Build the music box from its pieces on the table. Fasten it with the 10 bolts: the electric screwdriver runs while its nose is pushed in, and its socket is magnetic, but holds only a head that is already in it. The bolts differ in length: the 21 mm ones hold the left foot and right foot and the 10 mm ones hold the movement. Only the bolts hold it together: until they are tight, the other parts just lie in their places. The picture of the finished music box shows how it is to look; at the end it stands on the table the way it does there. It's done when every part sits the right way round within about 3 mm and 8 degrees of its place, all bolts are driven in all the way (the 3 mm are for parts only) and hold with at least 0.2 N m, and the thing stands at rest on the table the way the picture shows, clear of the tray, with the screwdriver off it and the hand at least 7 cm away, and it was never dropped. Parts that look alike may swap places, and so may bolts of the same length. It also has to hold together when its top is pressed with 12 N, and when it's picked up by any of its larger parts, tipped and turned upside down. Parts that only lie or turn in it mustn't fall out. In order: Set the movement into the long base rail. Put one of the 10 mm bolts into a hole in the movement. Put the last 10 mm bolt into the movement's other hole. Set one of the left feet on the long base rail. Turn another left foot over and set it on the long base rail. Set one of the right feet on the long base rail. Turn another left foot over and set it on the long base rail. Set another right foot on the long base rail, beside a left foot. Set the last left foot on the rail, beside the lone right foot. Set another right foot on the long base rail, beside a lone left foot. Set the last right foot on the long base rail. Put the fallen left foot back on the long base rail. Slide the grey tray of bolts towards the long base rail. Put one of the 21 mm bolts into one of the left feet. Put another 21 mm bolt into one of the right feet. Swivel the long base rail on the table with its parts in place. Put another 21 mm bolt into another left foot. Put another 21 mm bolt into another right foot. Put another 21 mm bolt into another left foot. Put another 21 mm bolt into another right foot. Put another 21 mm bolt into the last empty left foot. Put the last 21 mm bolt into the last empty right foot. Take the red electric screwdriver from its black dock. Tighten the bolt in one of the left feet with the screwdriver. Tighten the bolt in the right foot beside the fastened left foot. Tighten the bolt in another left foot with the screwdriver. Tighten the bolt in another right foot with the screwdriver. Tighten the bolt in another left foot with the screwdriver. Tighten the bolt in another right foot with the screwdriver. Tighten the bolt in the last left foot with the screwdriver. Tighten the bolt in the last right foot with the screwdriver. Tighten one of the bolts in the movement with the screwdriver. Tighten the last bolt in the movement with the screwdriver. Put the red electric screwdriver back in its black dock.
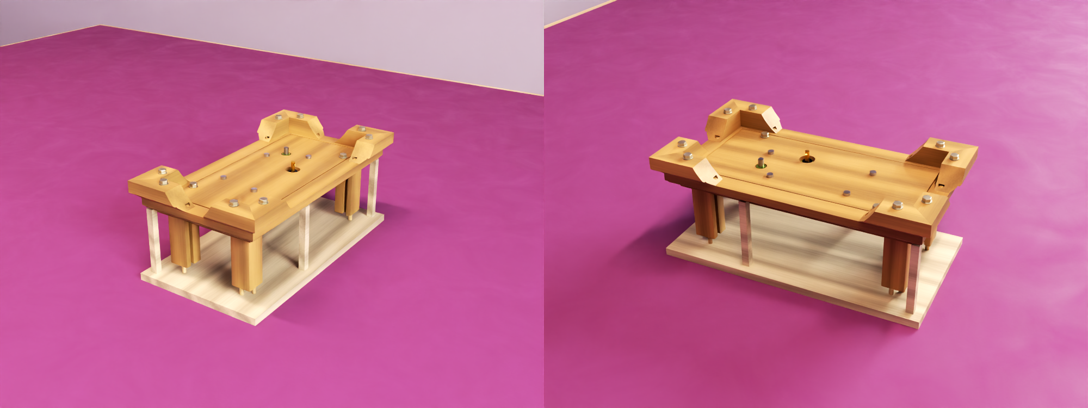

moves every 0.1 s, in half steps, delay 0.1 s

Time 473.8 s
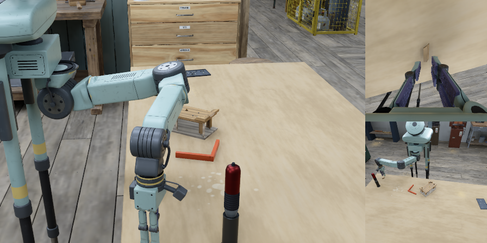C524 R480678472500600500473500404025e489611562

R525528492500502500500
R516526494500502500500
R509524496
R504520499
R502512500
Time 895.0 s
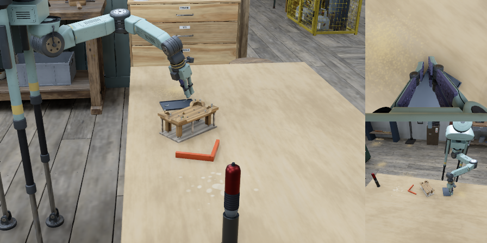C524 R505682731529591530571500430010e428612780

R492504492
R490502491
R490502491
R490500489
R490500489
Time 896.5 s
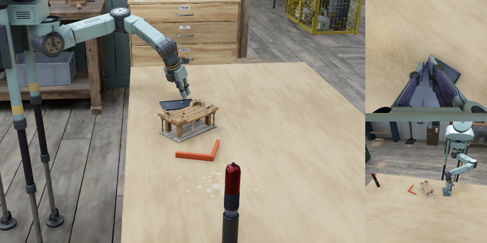C524 R500681726529591530571500430010e429611779

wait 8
R499500498
R492496490492500508500
R485492478481500518500
R478490466468500529500
R474490456462500538500
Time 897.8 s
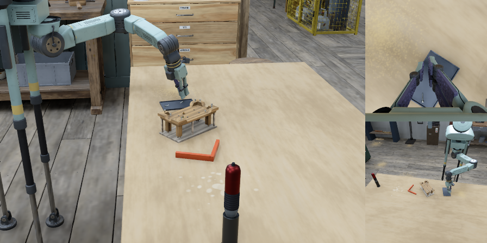C524 R497680721518597518571500430010e429613780

R476492463467500533500
R484494473476500523500
R491498487489500512500
hold
hold
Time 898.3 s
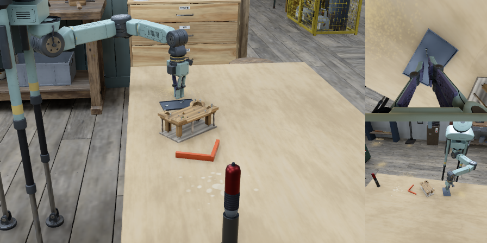C524 R493678716500600500571500430010e429618779

hold
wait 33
R505504505498498500500
R512510511500494500500
R520516519500490500500
R525518523500488500500
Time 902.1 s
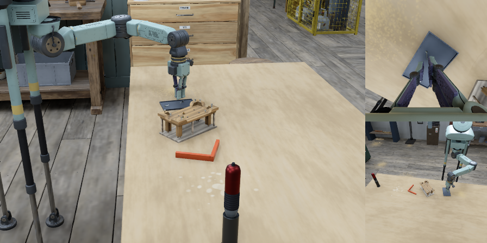C524 R496680718500600500574500433010e429619779

R526518527500488500500
R523518524500490500500
R515518514500496500500
R507514504500504500500
R505508495500514500500
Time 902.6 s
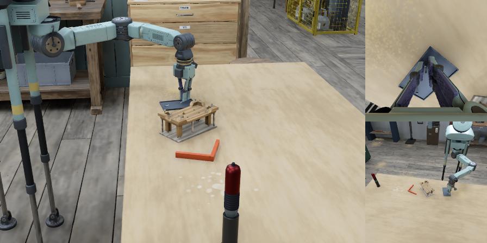C524 R501685722500600500577500437010e430621779

R506502493500522500500
R505502495500522500500
R502504499500516498500
R502508499
R500508500500502500500
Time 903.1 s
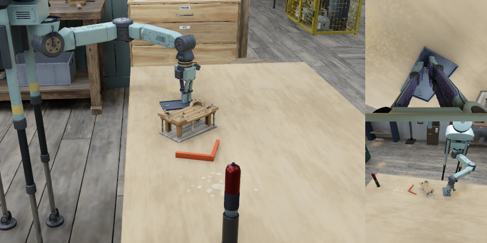C524 R502686721500600500567500426010e431622777

R500506500
hold
R500502500500500500495
R500502500500500500495
R500502500500500500495
hold
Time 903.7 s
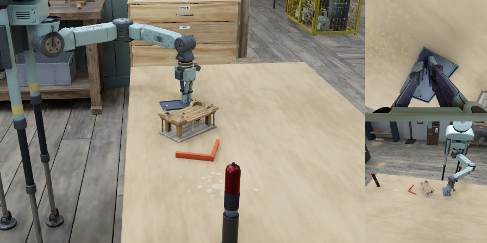C524 R502686721500600500567500426007e431622777

hold
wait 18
R500498500
R500486500
R500468494500504498500e500490498
R498446477504512493500
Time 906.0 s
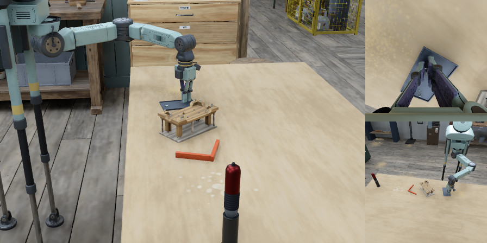C524 R502683721501600500566500425006e431621777

R497432456508524485500
R495428439510536476500
R494430426514544470500
R493434422514546469500
R493438420512546468500
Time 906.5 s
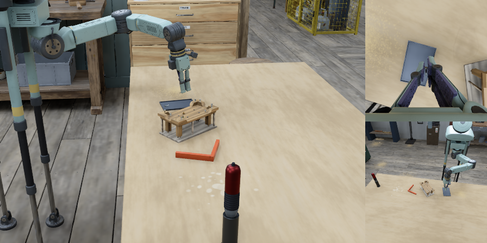C524 R500666705523597506539497408006e432609773

R496444418510548468500
R495454412507552465500
R492468407503554462500e505494495
R491480405500556459500
R490490401494558457500
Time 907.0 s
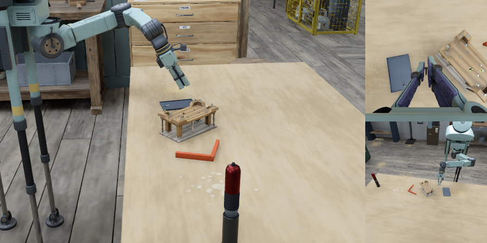C524 R498654682554584493492497400006e433604771

R491502399490558458500
R493504397486560459500
R491504397481560462500
R489502396476560463500
R488504394472560464500e500582508
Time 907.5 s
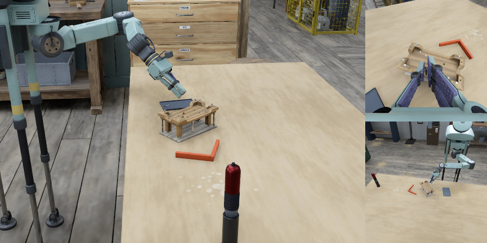C524 R495655654565557450441497419006e434617773

R487504396469558467500
R486506401468556471500e505574489
R485508412469554474500
R486518433476544480500e506556477
R492532465486524490500
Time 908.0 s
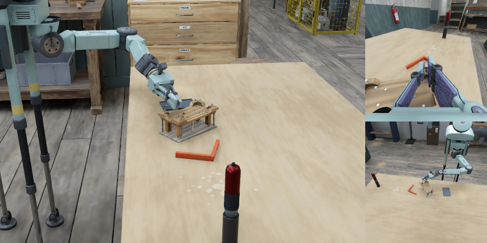C524 R491657630543527414410500456006e435634769

R501528490
R502516500498500500500
hold
hold
hold
